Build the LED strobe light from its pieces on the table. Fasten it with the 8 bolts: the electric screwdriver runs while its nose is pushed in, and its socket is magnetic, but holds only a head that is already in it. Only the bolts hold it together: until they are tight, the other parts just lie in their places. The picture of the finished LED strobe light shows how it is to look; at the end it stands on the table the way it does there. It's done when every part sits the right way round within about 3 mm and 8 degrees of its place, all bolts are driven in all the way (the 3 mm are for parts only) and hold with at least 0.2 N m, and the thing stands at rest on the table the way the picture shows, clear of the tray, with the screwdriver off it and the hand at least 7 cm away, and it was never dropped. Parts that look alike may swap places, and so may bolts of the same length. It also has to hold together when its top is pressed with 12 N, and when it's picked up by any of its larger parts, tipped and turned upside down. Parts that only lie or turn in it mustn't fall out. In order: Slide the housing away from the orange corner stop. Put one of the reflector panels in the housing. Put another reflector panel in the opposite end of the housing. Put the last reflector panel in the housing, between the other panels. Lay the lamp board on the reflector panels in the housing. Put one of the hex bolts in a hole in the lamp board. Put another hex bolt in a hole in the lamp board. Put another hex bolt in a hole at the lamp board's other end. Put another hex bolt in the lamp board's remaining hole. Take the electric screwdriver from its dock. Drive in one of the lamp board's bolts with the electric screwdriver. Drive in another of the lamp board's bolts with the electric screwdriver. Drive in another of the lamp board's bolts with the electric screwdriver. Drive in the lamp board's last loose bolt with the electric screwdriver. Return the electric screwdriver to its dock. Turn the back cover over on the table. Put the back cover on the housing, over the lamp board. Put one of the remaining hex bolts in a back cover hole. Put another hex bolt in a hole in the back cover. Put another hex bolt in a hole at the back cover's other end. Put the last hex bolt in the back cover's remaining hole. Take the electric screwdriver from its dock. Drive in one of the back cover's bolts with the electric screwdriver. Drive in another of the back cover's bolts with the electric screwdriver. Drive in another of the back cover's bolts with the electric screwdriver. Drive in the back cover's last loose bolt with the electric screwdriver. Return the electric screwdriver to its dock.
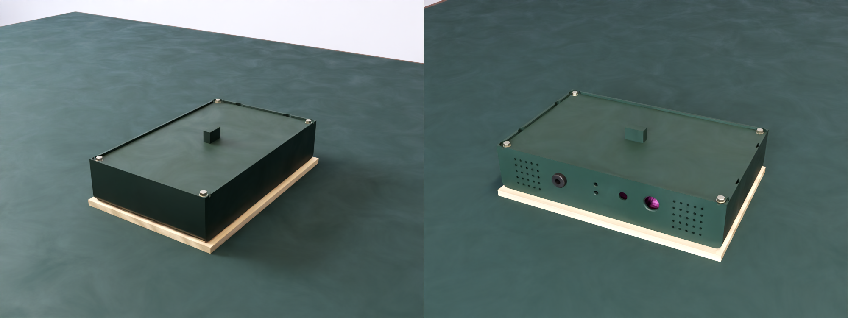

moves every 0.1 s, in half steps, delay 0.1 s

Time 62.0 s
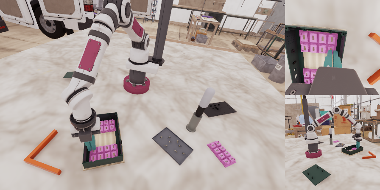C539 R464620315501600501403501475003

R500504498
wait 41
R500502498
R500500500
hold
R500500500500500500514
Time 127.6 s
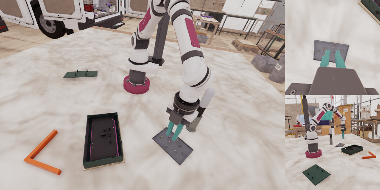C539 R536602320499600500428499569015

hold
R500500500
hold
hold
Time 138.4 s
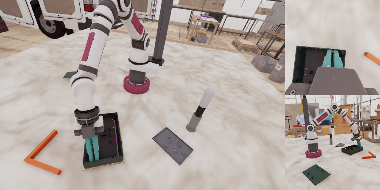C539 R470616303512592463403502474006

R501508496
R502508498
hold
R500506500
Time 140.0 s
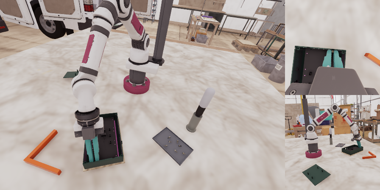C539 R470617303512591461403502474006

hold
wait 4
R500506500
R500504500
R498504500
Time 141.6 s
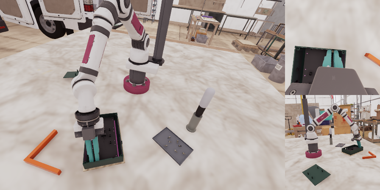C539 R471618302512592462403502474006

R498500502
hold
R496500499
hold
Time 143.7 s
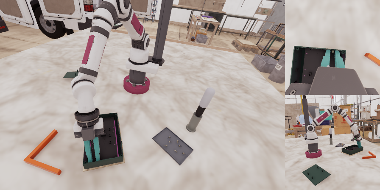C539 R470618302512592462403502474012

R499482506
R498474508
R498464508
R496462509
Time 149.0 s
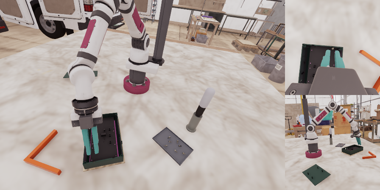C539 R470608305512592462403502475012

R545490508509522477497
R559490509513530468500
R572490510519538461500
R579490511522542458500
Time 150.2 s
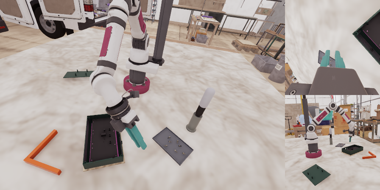C539 R511606311552582477440554559014

R581514512539540464500
R582518510539540464500
R582520508541540464500
R580520508541538464500
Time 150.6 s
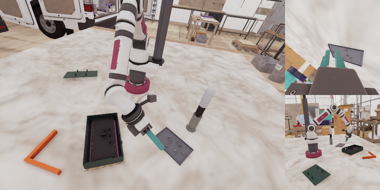C539 R530609314568571481479543588014

R577520511542538466500
R575522512542536468500
R567524511537532471500
R554526506530526476500
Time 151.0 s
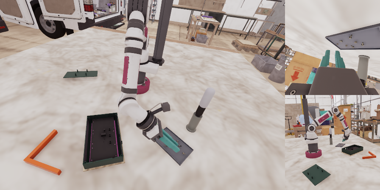C539 R544613316577562482507519598014

R536526504520518484500
R520522500512510490500
R508516500
R502510498500502498500
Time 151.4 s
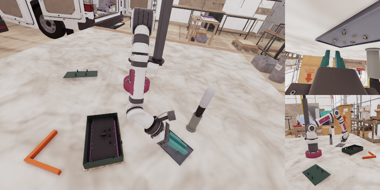C539 R552618317581555481522501598014

hold
hold
hold
hold
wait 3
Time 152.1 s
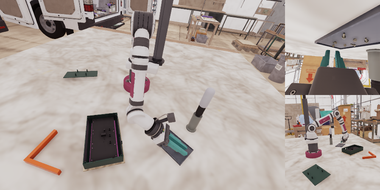C539 R553619316582554481523500597014

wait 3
R500502500
R500506500
R500512500
R500516500
R500516500
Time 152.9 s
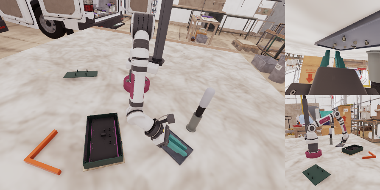C539 R553622316582554481523500597014

R500512502500498500500
R498510502
R498506500
hold
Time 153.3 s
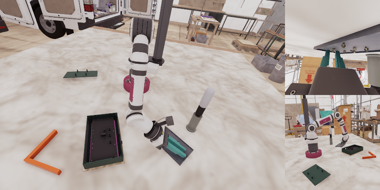C539 R553623316582554481522500598014

R500502500500500502486
hold
hold
hold
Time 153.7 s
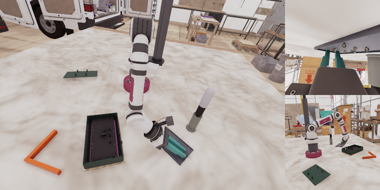C539 R552623316582554481522501598008

hold
R502500500
R502496502
R502488502
R500482500
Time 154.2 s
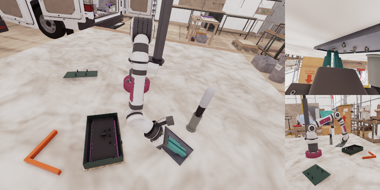C539 R553623317582555481522501598006

R502482498
R502486498
R502492500
hold
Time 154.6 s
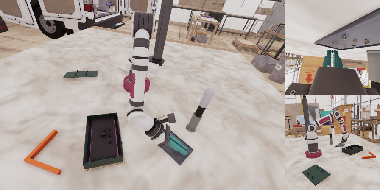C539 R553620316581555481522501598006

hold
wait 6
R494496499498498502500
R485492495492494507500
R471486494482484515500
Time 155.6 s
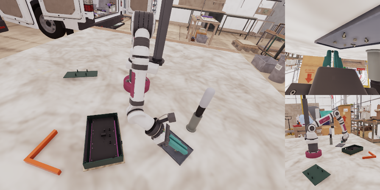C539 R553619316581555481522501598006

R457480492475474521500
R442474493467466528500
R432472493462460533500
R428472492462456535500
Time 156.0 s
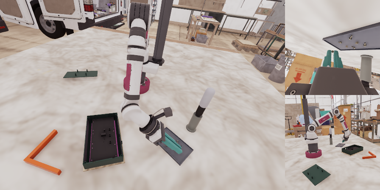C539 R542614315575564484500524597006

R426476490461454536500
R426478492463454537500
R425480496463452537500
R427484498463452537500
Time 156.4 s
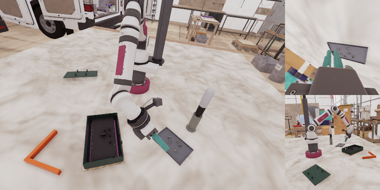C539 R529610313564576487467543584006

R429486497465452537500
R428490494467452540500
R426494492469450540500
R426494492469450538500
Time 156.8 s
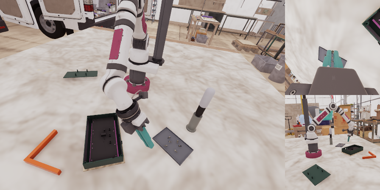C539 R513606313545588484427546550006

R426492492471450539500
R428496494471450541500
R428502494472450541500
R432510493475452540500
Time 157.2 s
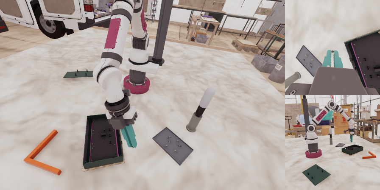C539 R500605311530593479407533516006

R438516492479454538500
R451522491482464533500
R465528490486474526500
R479530491493484515500
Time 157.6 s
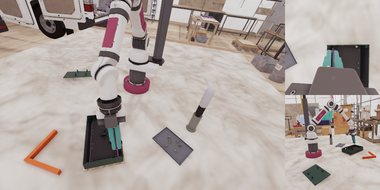C539 R487608310514595471402509482006

R493528492496492507500
R499522494
R501514496
R500506498
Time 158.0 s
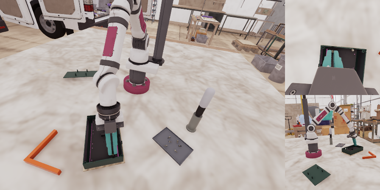C539 R485614308509594468403501474006

hold
hold
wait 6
R500500498
R500502498
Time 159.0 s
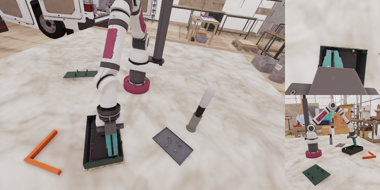C539 R485615308509594468403501474006

R501504496
R501506494
R501506494
R501508496
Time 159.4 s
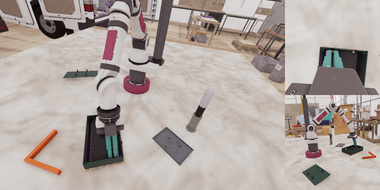C539 R485616307509594468403501474006

R501508496
R501508496
R502506498
R502504500
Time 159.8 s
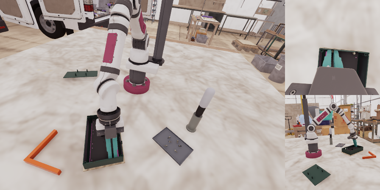C539 R485617306509594468403501474006

R500504500
hold
hold
hold
hold
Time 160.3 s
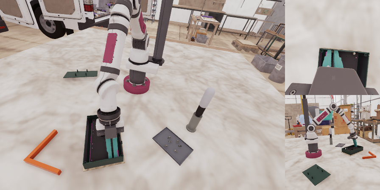C539 R485617306509594468403501474006

hold
R502504498
R502502498
R503502497
R503502497
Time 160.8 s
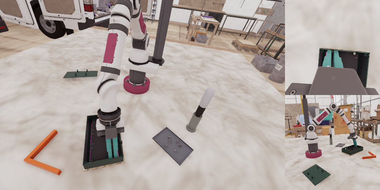C539 R485617306509594468403501474006

hold
R500502500
R500502502
hold
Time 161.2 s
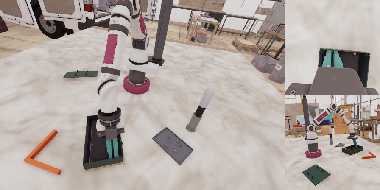C539 R486618306509594468403501474006

hold
hold
hold
R500500500500500500514
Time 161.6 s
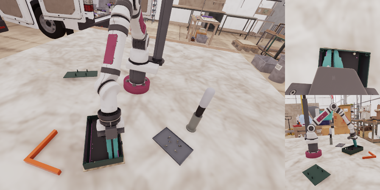C539 R486618306509594468403501474006

R500500500500500500506
hold
hold
hold
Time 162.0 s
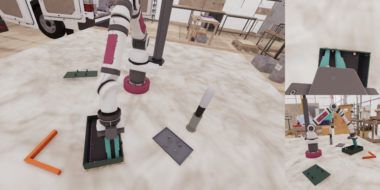C539 R486618306509594468403501474012

hold
hold
R500496500
R500488502
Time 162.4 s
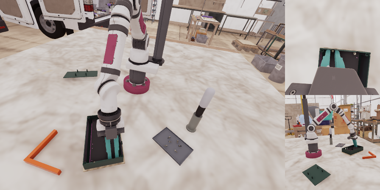C539 R486618306509594468403501474012

R499478506
R496472509
R495464511
R495464511
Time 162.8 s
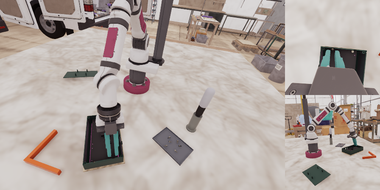C539 R485613308509594468403501474012

R496472507
R497484503
hold
hold
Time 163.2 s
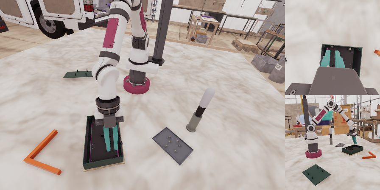C539 R484608309509594468403501474012

hold
hold
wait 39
R500500500500500500505
R504500501501504496500
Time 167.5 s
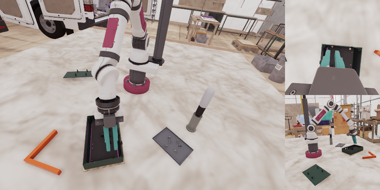C539 R484608309509594468403501474012

R508500500504508493500
R518498502508518483497
R529496506514528474500
R539498509518538465500
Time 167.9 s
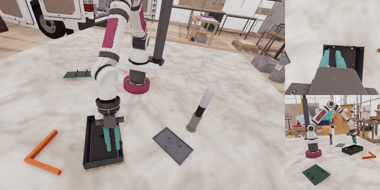C539 R486608309513595470402507480017

R549500509521544460500
R556500508524546456500
R559498509526546457500
R561500511528548457500
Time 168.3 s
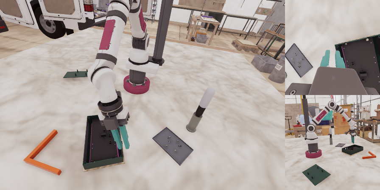C539 R496607311530593478406533513014

R561500511528550457500
R557500511528550459500
R555500512529550459500
R555502512529550459500
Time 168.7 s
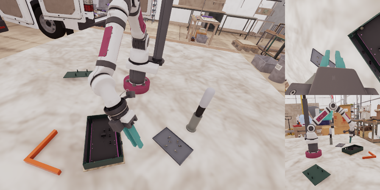C539 R508607313548585481430551551014

R555506510529550459500
R555508510529550461500
R557510511531550464500
R557512511531552464500
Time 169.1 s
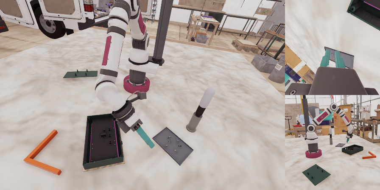C539 R519608315563574478468551580014

R559512511530552466500
R557510513528552467500
R552512514528552467500
R553516512527550469500
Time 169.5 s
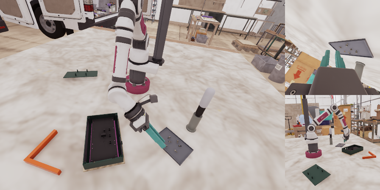C539 R531611317570564468512534593014

R553520510524550473500
R550520507522546476500
R542522505519542478500
R530524503514534483500
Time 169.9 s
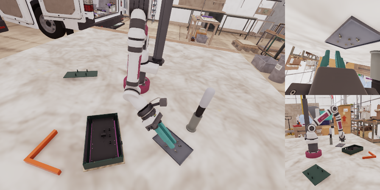C539 R541614319568557454549512586014

R516522500508524490500
R507518497503514495500
R501512496
R498506498500502500500
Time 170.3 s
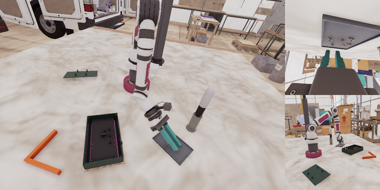C539 R545619319564555446565500576014

hold
hold
hold
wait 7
R500504500500502500500
